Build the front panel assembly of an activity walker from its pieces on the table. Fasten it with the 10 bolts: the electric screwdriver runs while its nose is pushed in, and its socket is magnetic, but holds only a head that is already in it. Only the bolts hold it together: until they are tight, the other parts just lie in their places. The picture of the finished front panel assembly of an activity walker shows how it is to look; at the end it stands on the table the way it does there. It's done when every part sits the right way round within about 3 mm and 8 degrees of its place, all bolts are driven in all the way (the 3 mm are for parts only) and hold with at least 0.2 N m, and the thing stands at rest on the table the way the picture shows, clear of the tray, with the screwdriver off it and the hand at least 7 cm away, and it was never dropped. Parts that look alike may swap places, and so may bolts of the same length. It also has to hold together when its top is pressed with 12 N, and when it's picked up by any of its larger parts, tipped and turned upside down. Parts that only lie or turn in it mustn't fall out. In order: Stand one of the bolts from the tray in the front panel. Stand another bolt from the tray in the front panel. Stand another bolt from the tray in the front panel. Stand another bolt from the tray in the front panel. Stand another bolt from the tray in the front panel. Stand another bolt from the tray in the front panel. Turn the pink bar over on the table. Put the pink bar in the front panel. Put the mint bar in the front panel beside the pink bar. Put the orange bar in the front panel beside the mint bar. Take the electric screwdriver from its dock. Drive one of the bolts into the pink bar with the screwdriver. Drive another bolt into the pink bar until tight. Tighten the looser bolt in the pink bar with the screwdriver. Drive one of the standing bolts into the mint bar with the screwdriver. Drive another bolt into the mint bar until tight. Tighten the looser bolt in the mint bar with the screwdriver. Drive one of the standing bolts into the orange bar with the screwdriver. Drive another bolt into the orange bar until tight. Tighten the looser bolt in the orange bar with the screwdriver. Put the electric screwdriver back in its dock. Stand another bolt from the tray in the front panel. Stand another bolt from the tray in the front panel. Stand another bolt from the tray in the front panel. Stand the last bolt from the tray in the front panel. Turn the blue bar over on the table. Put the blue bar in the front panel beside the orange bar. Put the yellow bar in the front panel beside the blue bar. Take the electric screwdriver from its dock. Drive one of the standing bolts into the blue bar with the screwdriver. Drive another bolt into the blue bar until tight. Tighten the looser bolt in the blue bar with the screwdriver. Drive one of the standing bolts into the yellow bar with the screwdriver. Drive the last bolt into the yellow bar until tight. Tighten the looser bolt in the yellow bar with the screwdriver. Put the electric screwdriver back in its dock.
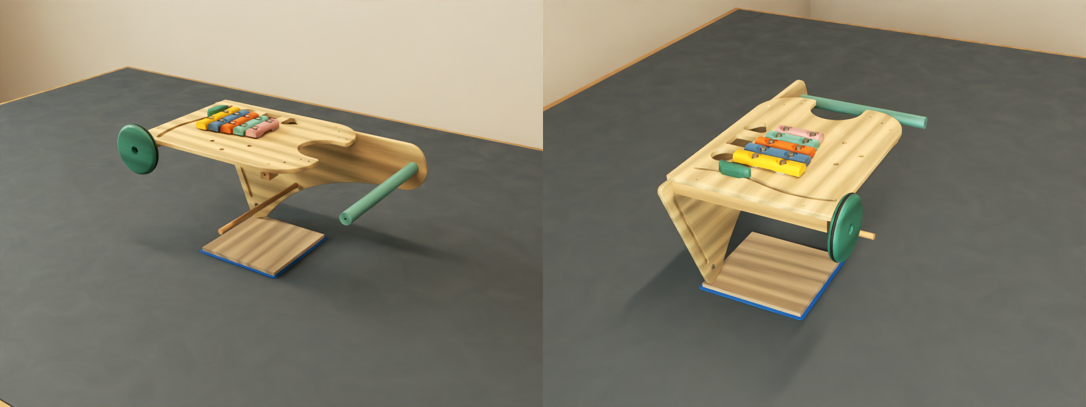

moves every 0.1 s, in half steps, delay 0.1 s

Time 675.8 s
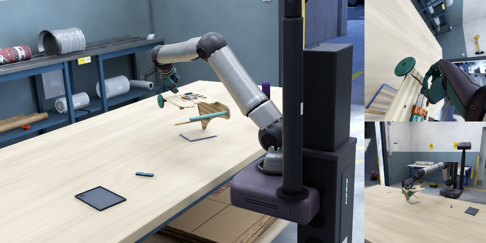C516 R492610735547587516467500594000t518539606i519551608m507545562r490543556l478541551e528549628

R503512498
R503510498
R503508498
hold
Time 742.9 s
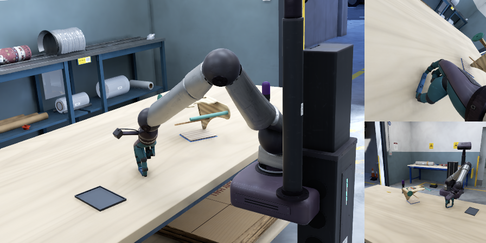C516 R461651628500600499469501595040t516509624i515585625m507544566r490540558l479540553e529552553

Rm500501498
Rm500501498r500501499l500501499
R502498499m500501499
R503492501r499502499
R503480501
R503468501
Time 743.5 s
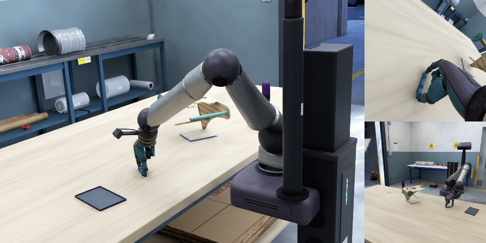C516 R461650628500600499469501595041t515509624i516585625m507545563r490542556l478541551e530552553

R503470501
hold
hold
hold
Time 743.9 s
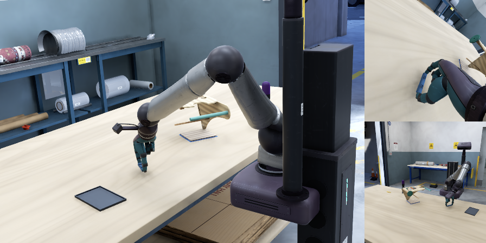C516 R461646628500600499469501595041t515509624i516585625m507545563r490543556l478542551e532550553

hold
Ri500495500
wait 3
R508482512500506500500
R514458529500512500500t501505500
R525436553500524500500
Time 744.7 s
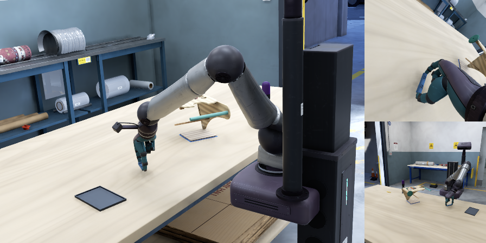C516 R462644630500600499472501596041t515509624i515585625m507545563r490543556l478542551e532550553

R532424574500536500500
R539420589500544500500
R541418595500546500500
R543418598500548500500
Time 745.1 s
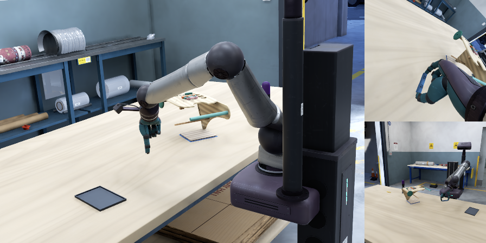C516 R467632641500600499491501600041t516509624i515585625m507545563r490543556l478542551e532548556

R542418599500548500500
R542418599502548499500
R543416598502546499500
R546420599500546500500
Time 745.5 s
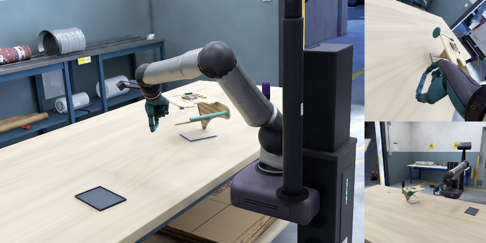C516 R474618658500600499520501598041t516509624i515585625m507545563r490543556l478542551e527549562

R547424601500548500500
R549436607500548500500
R550448613500548500500
R554466618500548500500
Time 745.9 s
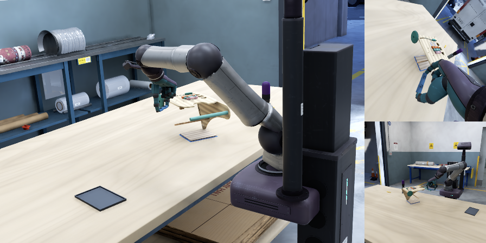C516 R483605679499600499550501587041t516509624i515585625m507545563r490543556l478542551e517551577

R556480621500546500500
R558492620500546500500
R558496620500546500500
R557498618500546500500
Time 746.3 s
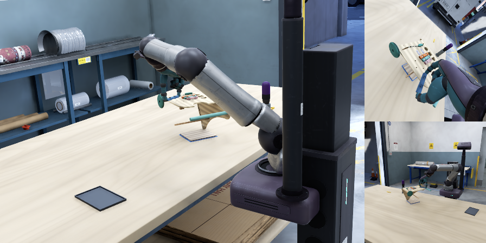C516 R492602699500600499572501570041t516509624i515585625m507545563r490543556l478542551e508557596

R554498618500546500500
R551502610501542502500
R549504600501538502500
R538508576501530502500
